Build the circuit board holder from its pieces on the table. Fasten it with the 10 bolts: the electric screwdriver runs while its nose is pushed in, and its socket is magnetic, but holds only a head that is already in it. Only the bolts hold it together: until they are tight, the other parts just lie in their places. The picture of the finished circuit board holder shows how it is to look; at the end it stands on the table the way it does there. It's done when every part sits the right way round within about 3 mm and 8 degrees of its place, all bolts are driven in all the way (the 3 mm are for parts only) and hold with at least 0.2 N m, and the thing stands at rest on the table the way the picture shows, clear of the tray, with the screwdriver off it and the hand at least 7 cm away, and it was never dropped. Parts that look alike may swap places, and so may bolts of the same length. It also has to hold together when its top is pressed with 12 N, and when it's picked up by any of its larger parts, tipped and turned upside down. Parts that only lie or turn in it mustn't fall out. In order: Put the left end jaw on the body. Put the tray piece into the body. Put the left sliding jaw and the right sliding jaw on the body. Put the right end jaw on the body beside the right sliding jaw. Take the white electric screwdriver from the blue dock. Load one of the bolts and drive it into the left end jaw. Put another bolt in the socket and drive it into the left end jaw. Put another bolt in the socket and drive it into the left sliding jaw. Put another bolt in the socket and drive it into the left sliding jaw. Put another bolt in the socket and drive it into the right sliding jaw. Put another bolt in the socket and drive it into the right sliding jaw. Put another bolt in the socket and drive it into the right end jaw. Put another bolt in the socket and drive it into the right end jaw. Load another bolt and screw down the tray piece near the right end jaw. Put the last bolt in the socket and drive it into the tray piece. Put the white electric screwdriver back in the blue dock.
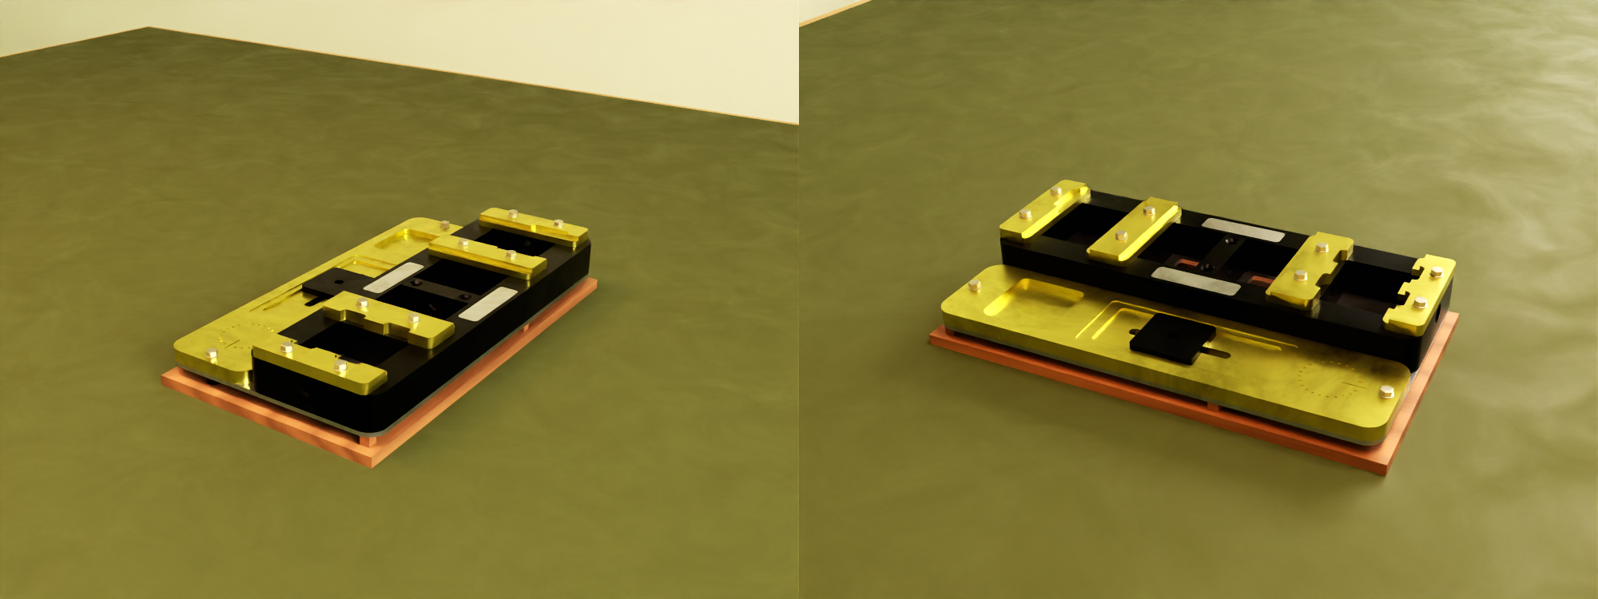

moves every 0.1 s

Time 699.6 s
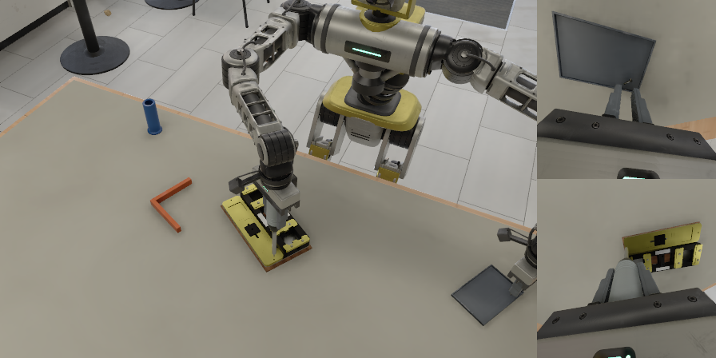C547 R506714417500600500444500583038e485663486 L649754397501600500581499558018e678679459

hold
hold
hold
hold
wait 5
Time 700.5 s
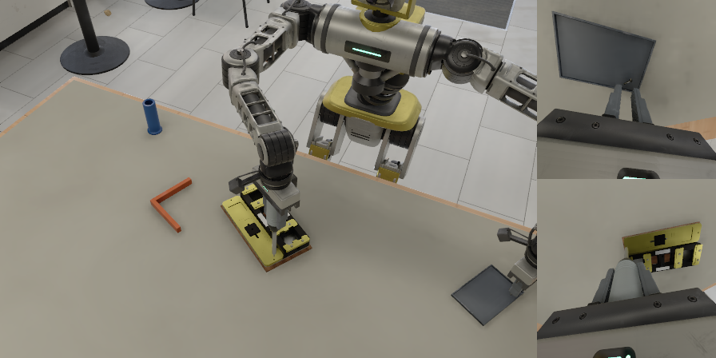C547 R506714417500600500444500583038e485663486 L649754397501600500581499558018e678679459

hold
hold
hold
hold
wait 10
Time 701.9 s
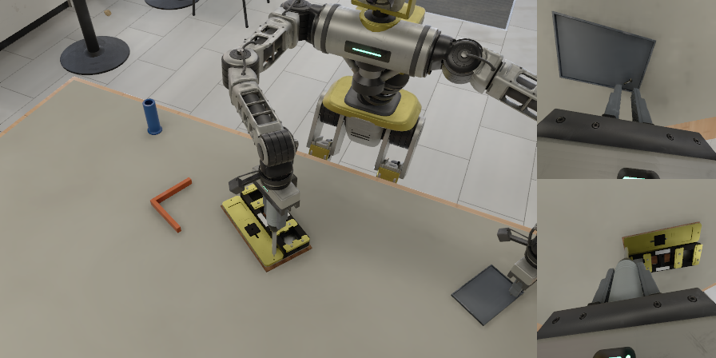C547 R506714417500600500444500583038e485663486 L649754397501600500581499558018e678679459

hold
hold
hold
hold
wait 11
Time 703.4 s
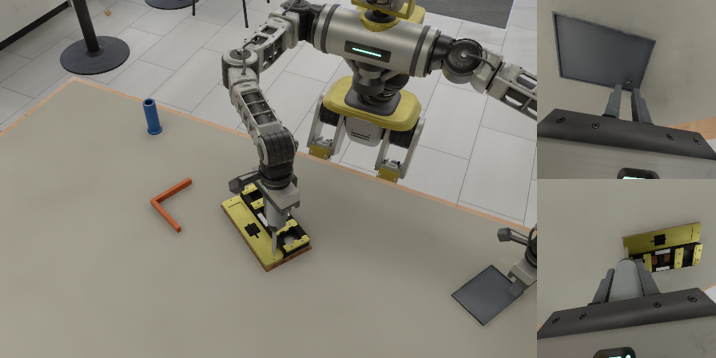C547 R506714417500600500444500583038e485663486 L649754397501600500581499558018e678679459

hold
hold
hold
hold
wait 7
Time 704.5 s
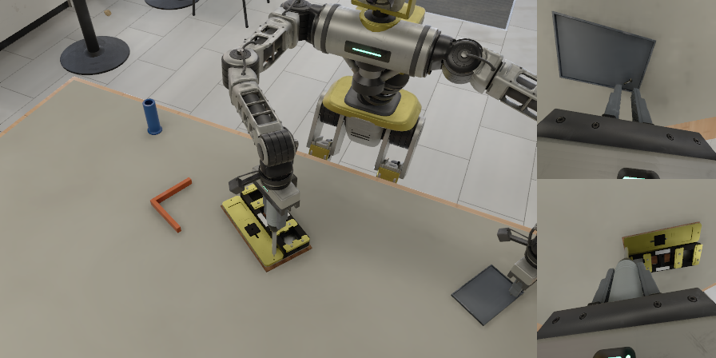C547 R506714417500600500444500583038e485663486 L649754397501600500581499558018e678679459

hold
hold
hold
hold
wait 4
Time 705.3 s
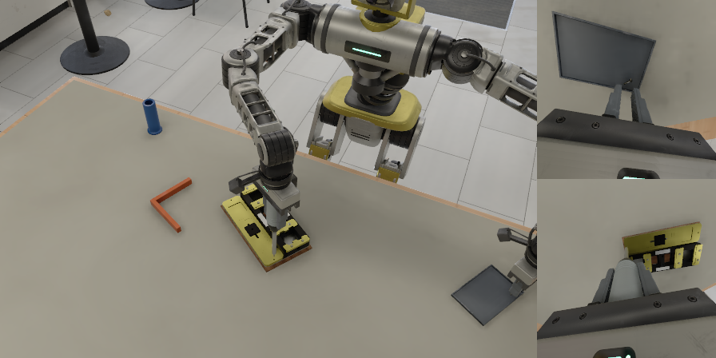C547 R506714417500600500444500583038e485663486 L649754397501600500581499558018e678679459

hold
R500500500
R500502500
R500504501
R500505501
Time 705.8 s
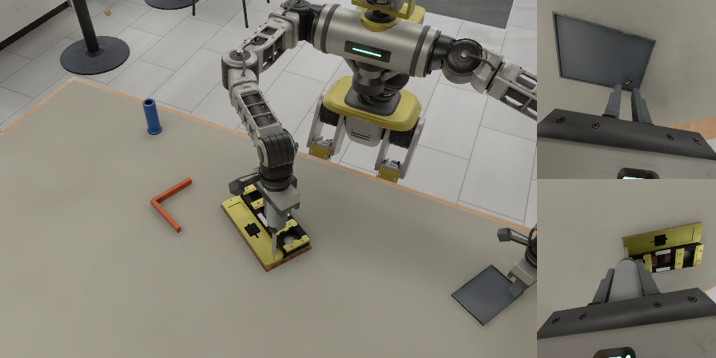C547 R506716417500600500444500583038e485664486 L649754397501600500581499558018e678679459

R500505500
R500504500
R501503500
R500502500
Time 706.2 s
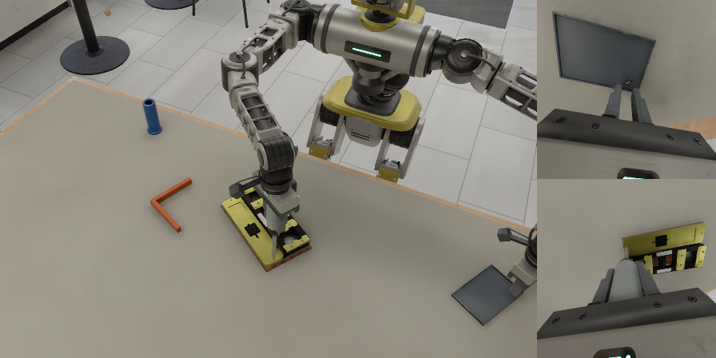C547 R506718417500600500444500583038e485665486 L649754397501600500581499558018e678679459

R500501500
R500501500
hold
hold
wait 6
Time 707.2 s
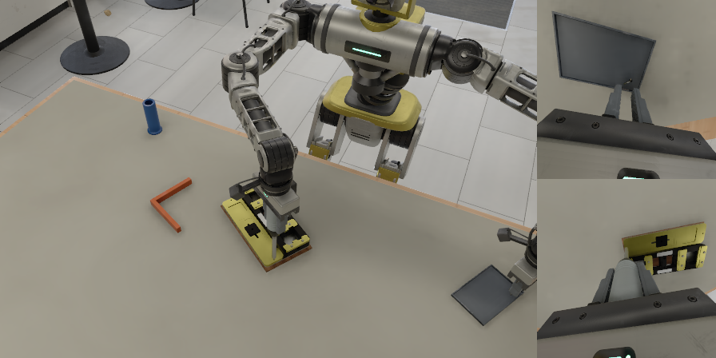C547 R506719417500600500444500583038e485666486 L649754397501600500581499558018e678679459

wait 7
R500501501
R500504501
R500506500
R500506500
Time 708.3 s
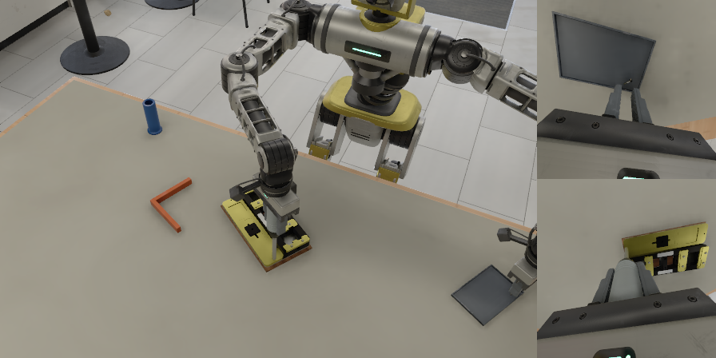C547 R506720417500600500444500583038e485666486 L649753397501600500581499558018e678678459

R500507500
R500506500
R500505500
L500500500
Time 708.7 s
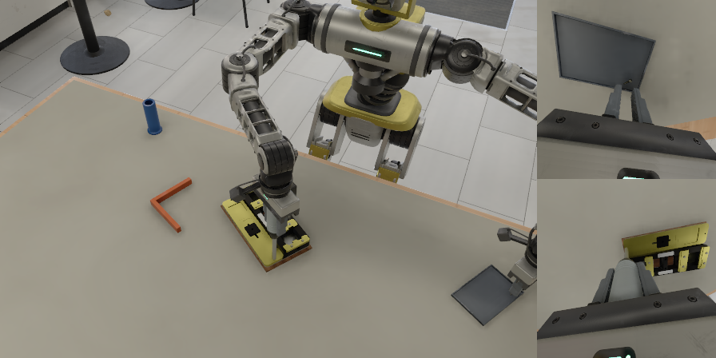C547 R506721417500600500444500583038e485667486 L649753397501600500581499558018e678678459

hold
hold
hold
R500506500
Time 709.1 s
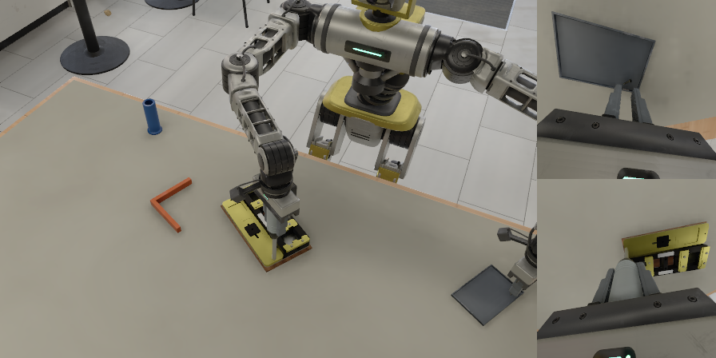C547 R506721417500600500444500583038e485667486 L649753397501600500581499558018e678678459

hold
R500506500
hold
R500506500
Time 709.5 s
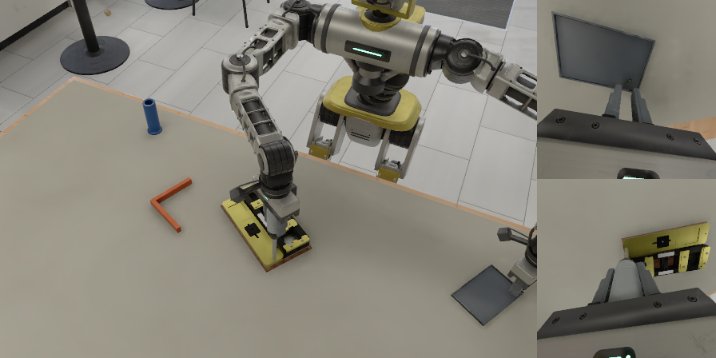C547 R506722417500600500444500583038e485667486 L649753397501600500581499558018e678678459

R500507500
hold
hold
hold
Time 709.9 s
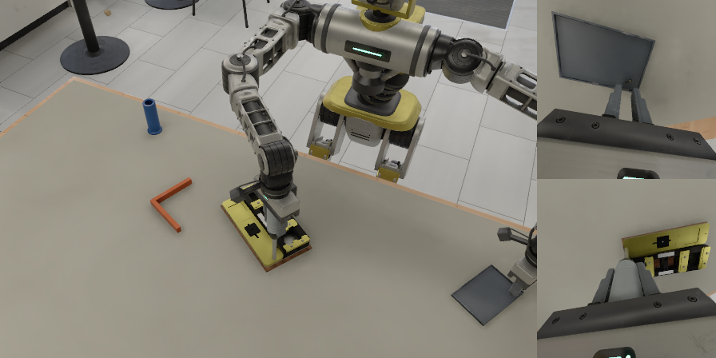C547 R506722417500600500444500583038e485667486 L649753397501600500581499558018e678678459

hold
R500507500
hold
hold
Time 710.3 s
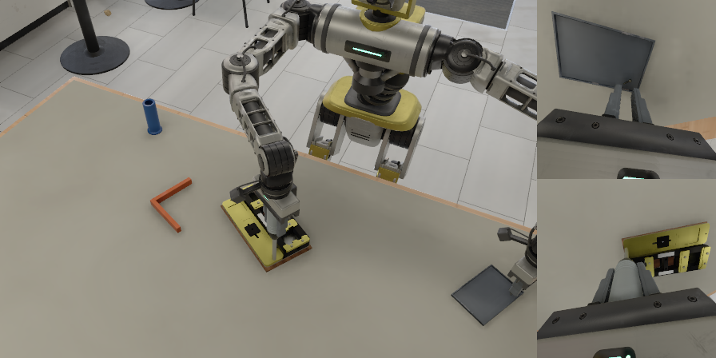C547 R506722417500600500444500583038e485667486 L649753397501600500581499558018e678678459

hold
hold
R500507500
hold
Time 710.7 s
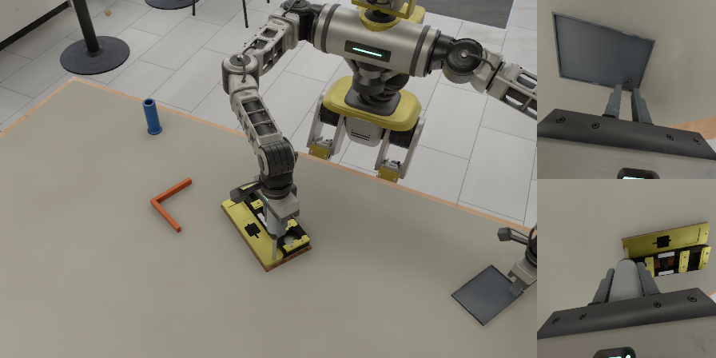C547 R506722417500600500444500583038e485667486 L649753397501600500581499558018e678678459

hold
hold
R500507500
hold
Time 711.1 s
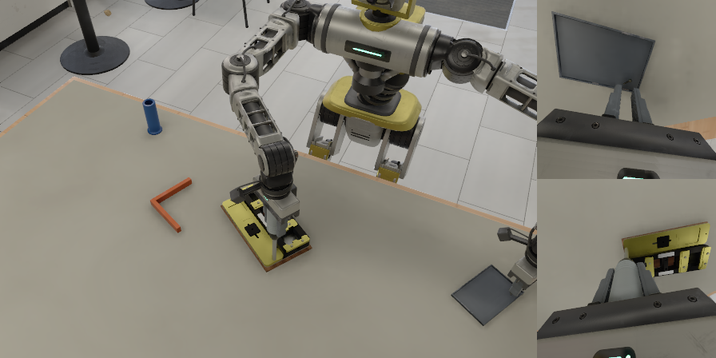C547 R506722417500600500444500583038e485667486 L649753397501600500581499558018e678678459

hold
R500507500
hold
hold
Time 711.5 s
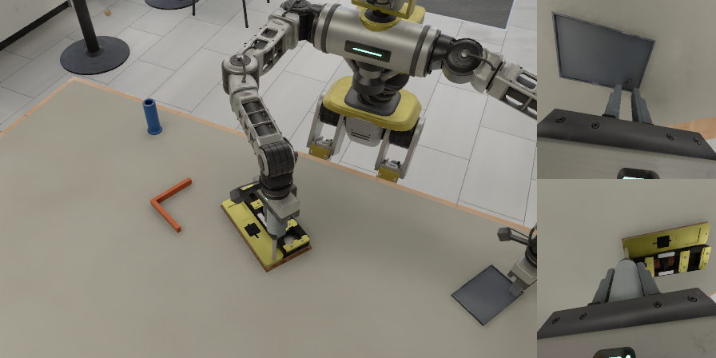C547 R506722417500600500444500583038e485667486 L649753397501600500581499558018e678678459

R500507500
hold
R500507500
hold
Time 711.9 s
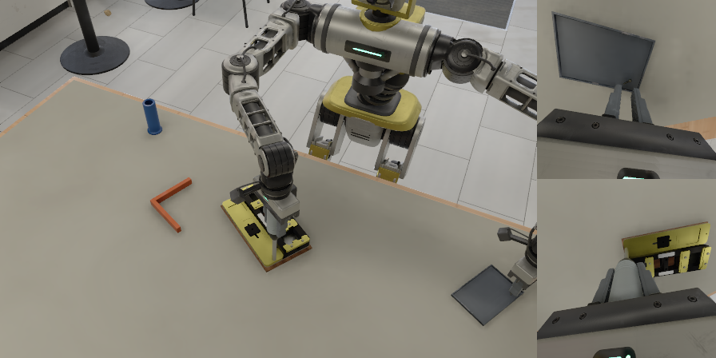C547 R506722417500600500444500583038e485668486 L649753397501600500581499558018e678678459

R500507500
hold
R500508500
hold
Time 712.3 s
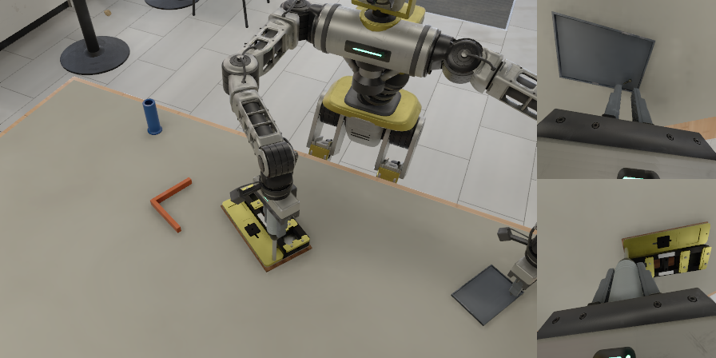C547 R506722417500600500444500583038e485668486 L649753397501600500581499558018e678678459

hold
hold
hold
hold
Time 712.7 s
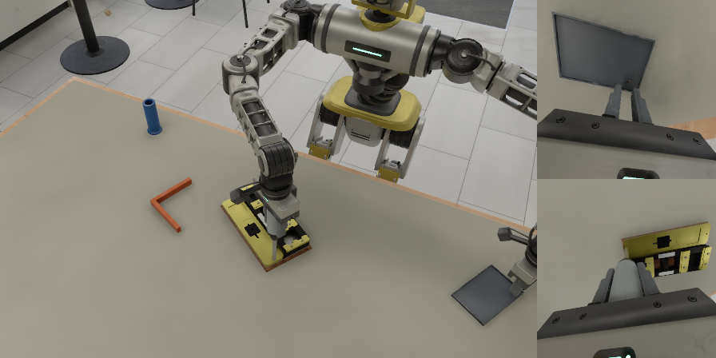C547 R506723417500600500444500583038e485668486 L649753397501600500581499558018e678678459

hold
hold
hold
hold
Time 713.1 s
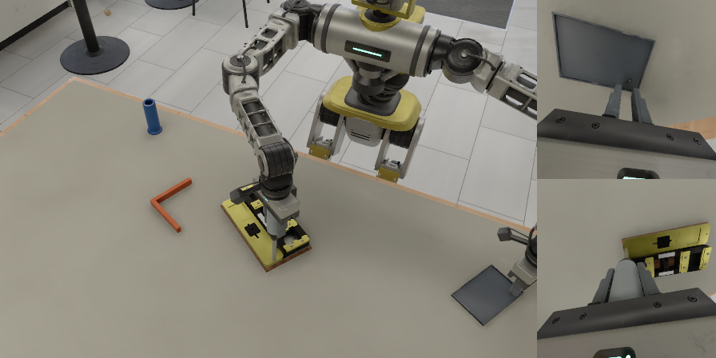C547 R506723417500600500444500583038e485668486 L649753397501600500581499558018e678678459

hold
hold
hold
hold
hold
hold
hold
R500508500
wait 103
L500501500
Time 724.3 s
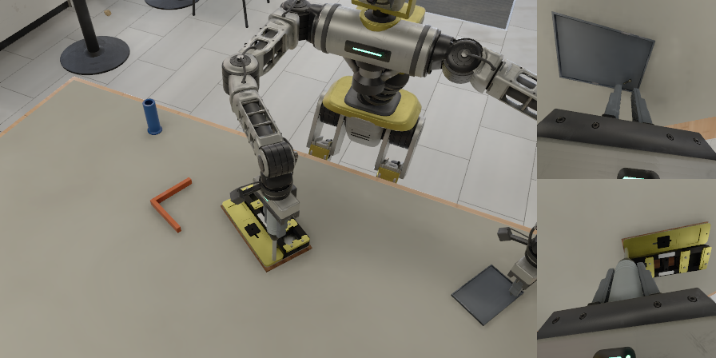C547 R506723417500600500444500583038e485668486 L649753397501600500581499558018e678678459

L500503500
L499505501
L499507501
L499508501
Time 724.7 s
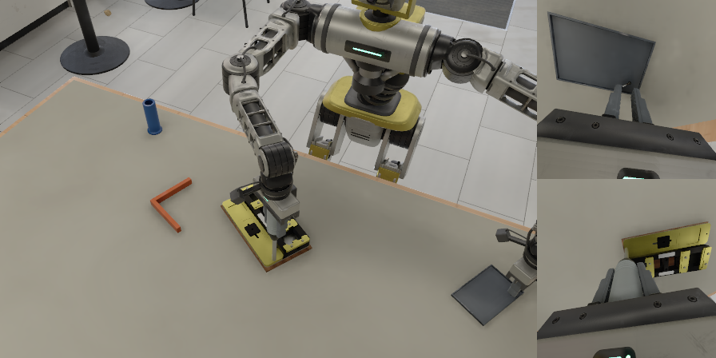C547 R506723417500600500444500583038e485668486 L649755398501600500581499558018e678679459

L499508500
L499507500
L500506500
L500505500
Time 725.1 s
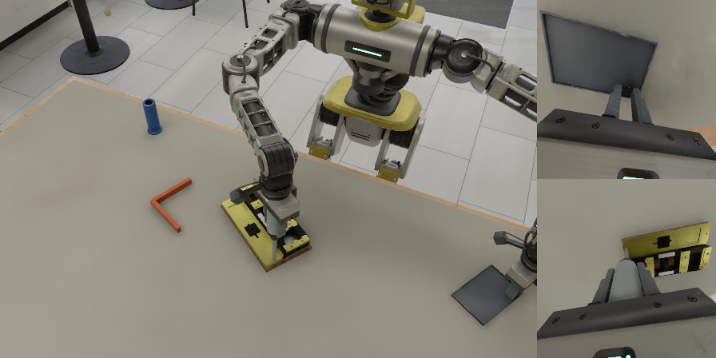C547 R506723417500600500444500583038e485668486 L649758398501600500581499558018e678680459

L500504499
hold
L500501499
L499501500500500500482
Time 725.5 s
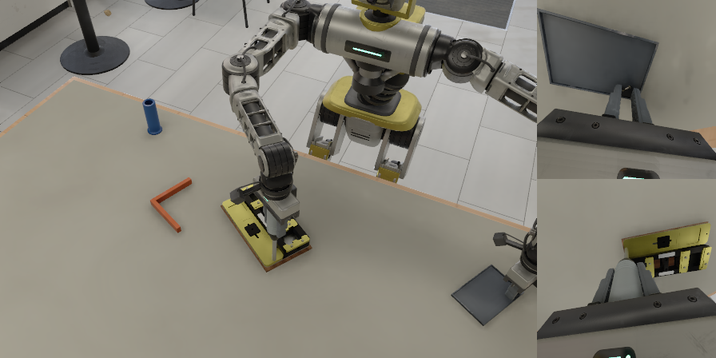C547 R506723417500600500444500583038e485668486 L649759398501600500581499558016e678680459

hold
hold
hold
hold
L499500500
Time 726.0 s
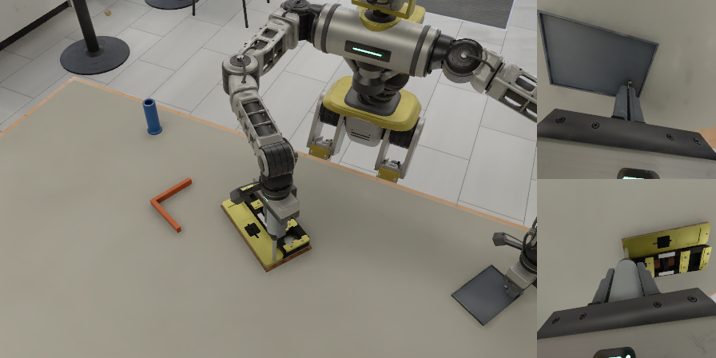C547 R506723417500600500444500583038e485668486 L648759398501600500581499558001e678680459

L498501502
L497501504
L497501504
L496500504
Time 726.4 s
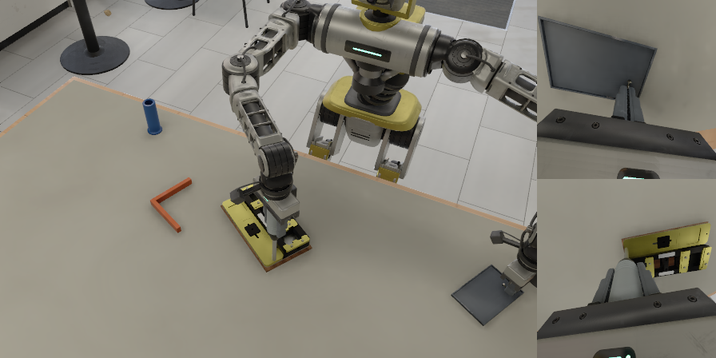C547 R506723417500600500444500583038e485668486 L647759399501600500581500558001e678680459

L496500505
L497501505
L498501503
L499500501
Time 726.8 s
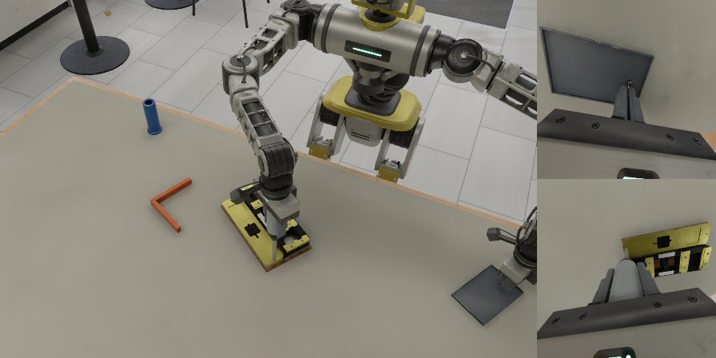C547 R506723417500600500444500583038e485668486 L646759401501600500581499558001e679679460

L499500500
hold
hold
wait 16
L500501500500500500514
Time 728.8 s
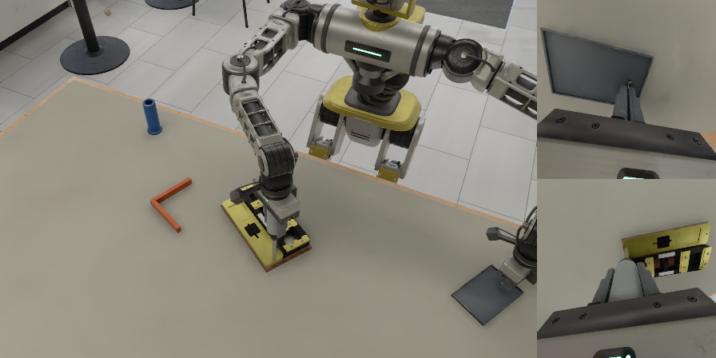C547 R506723417500600500444500583038e485668486 L646759401501600500581499558001e679679460

L500501500500500500508
hold
hold
hold
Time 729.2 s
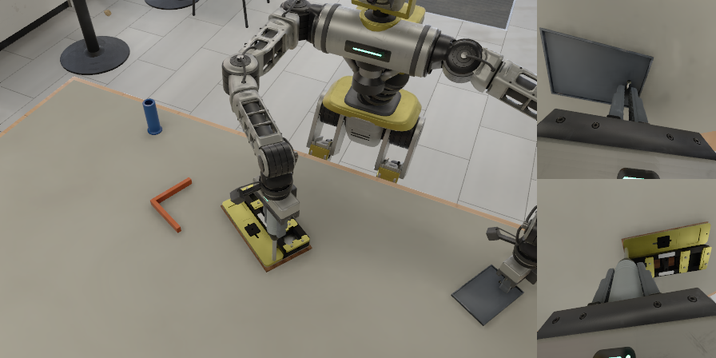C547 R506723417500600500444500583038e485668486 L646759402501600500581500558009e679679460

R500506500 L500499499
R500504500 L500497499
R500499500 L499494499
R500494501 L499491500
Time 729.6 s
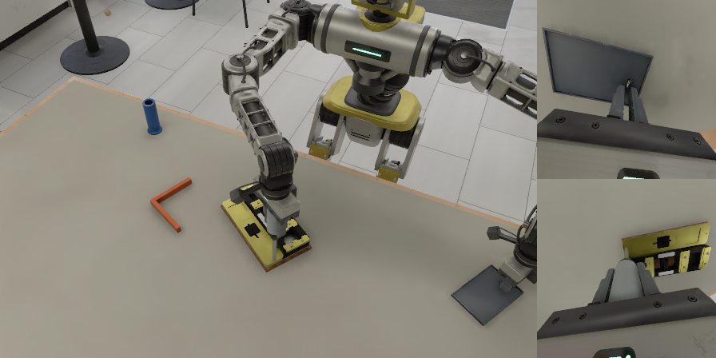C547 R506722417500600500444500583038e485667486 L646758401501600500581499558009e679679460

R502486503 L500487499
R505475506 L501483499
R509465511 L503484498
R511461515 L503490497
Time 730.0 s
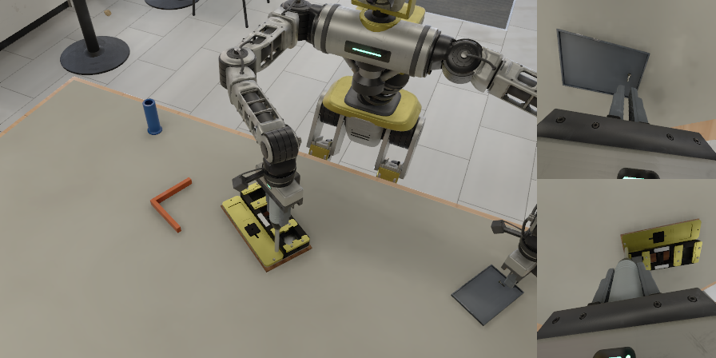C547 R508713419500600500444500583038e483663487 L646751401501600500581500558009e680677461

R514457519 L503498496
R517457522 L502505496
R521464526 L502508498
R524473531 L501508500
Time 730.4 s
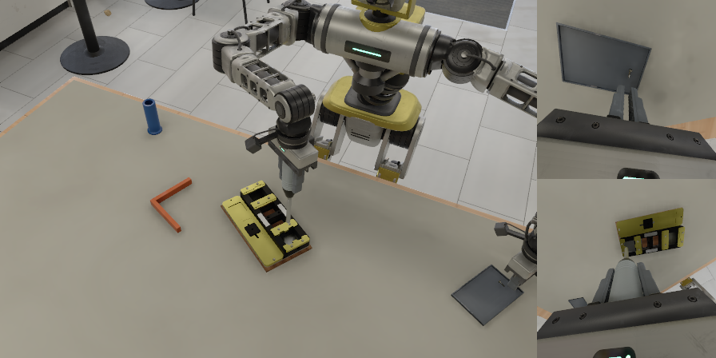C547 R515695429500600499444500583038e480654490 L647752399501600500581499558009e679677460

R528483536 L500505500
R530491540e492491508
R529496539 L500501500
R526498534
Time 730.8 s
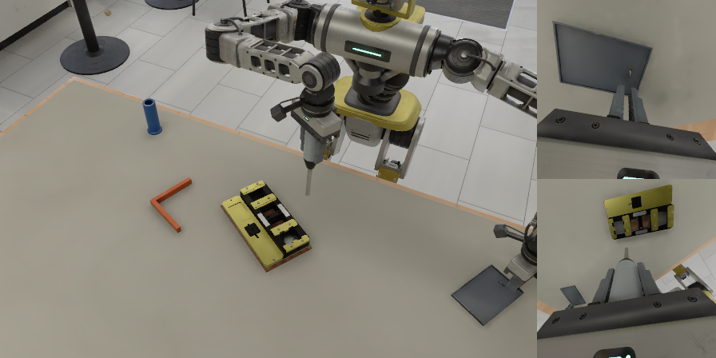C547 R528690446499600499444500583038e476650494 L647753399501600500581500558009e679678460

R520499525
R513500517
R507500509
hold
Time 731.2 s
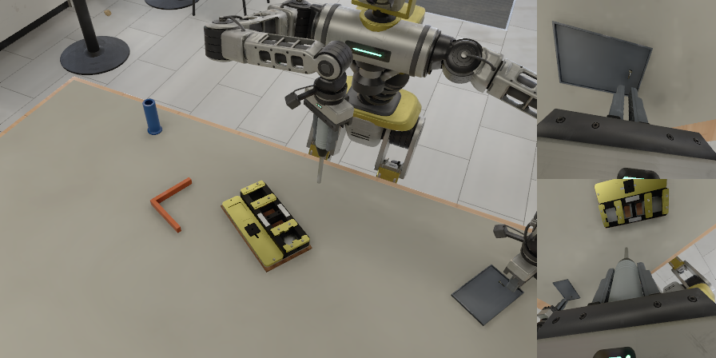C547 R534690454500600500444500583038e476650494 L647754399501600500581499558009e679678460

hold
hold
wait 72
L500500501
L499501502
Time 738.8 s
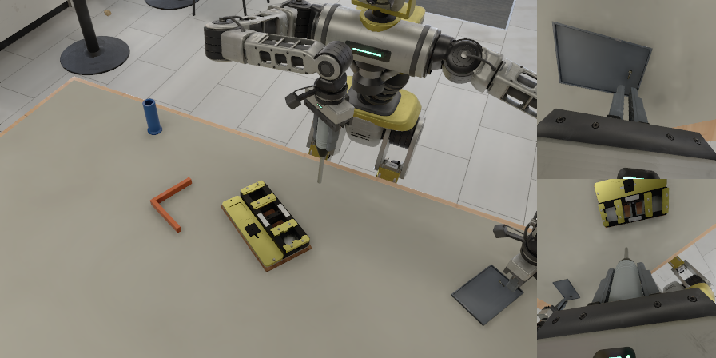C547 R534691454500600500444500583038e476650494 L647754399501600500581499558009e679678460

L498502503500501500500
L497504505
L496505506
L496505506
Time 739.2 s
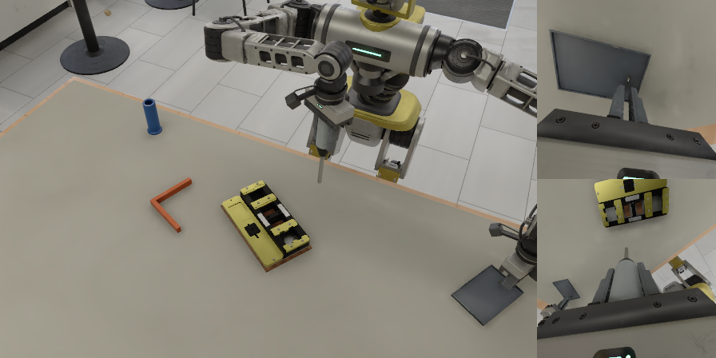C547 R534691454500600500444500583038e476650494 L646755402501600500582500558009e680678461

L497506505
L498507503
L499506502
L500505501
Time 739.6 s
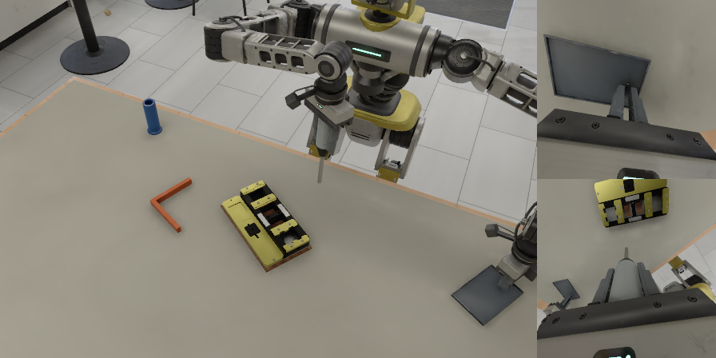C547 R534691454500600500444500583038e476650494 L645758403501600500582499558009e679678461

L500505500500501500500
L500504500
L500503500
hold
L500502499500500500491
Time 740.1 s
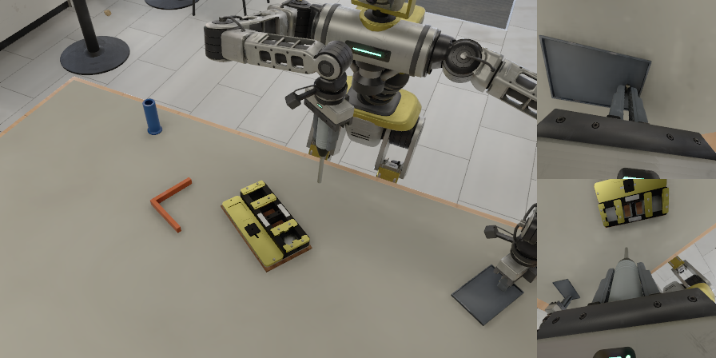C547 R534690454500600500444500583038e476650494 L645759403501600500582499557009e679679460

hold
hold
L500502500
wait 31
L500499500
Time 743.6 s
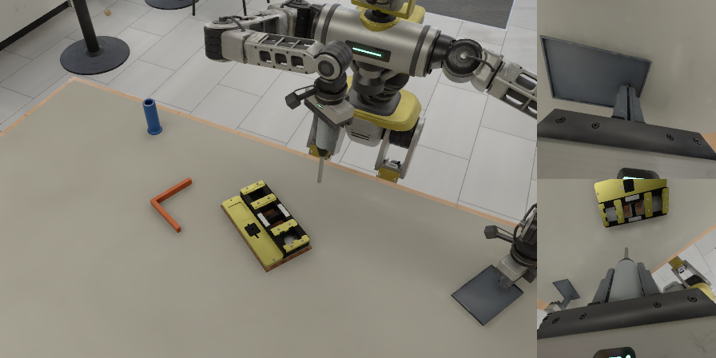C547 R534691454500600500444500583038e476650494 L645759403501600500582499557001e679679460

L500496500
L499491501501500501500
L496488503
L488487506503499503500
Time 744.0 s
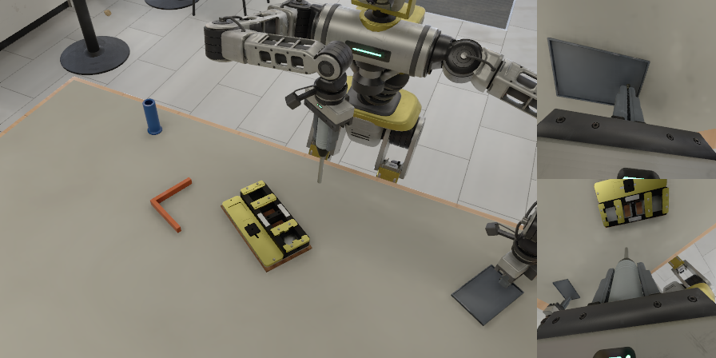C547 R534691454500600500444500583038e476650494 L644756403500600501582500557001e680678461

L479487510506499505500
L467489516509499508500
L459491520511498511500e493503492
L454492523513498512500
